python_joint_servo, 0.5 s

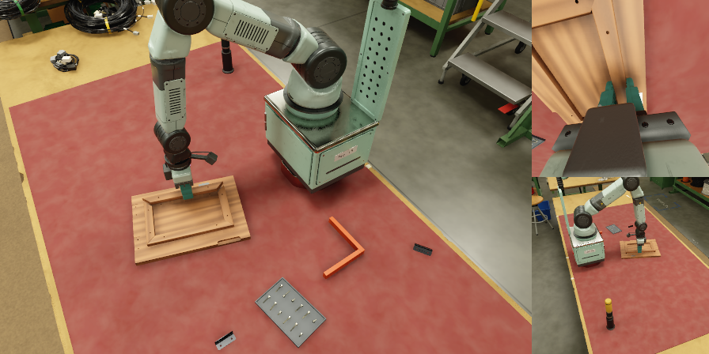R joints 9 51 2 120 -8 9 17, 388 -82 803, 0 0 -100, -28 -96 0, 22. Camera 552 655 1690, -33 -57 -76, -86 51 -1
arm.servo_j([0.157, 0.891, 0.028, 2.103, -0.144, 0.159, 0.289])
arm.gripper.move(0.022)

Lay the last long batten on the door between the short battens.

arm.servo_j([0.149, 0.903, 0.025, 2.101, -0.142, 0.145, 0.292])
arm.gripper.move(0.000)
